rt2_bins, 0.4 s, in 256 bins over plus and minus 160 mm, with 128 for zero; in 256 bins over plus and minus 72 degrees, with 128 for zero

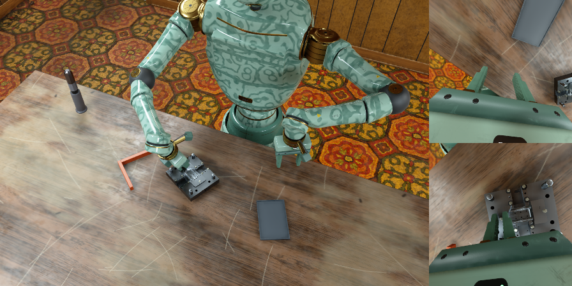R 520 -90 45, -38 19 -91, 44 90 0, 11. L 427 260 122, 0 -1 -100, 51 -86 1, 56. Base. Camera 1304 407 1279, -57 -27 -77, -41 91 -2

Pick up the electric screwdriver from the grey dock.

0 128 128 143 128 128 128 229 128 128 128 128 128 128 126 128 128 128
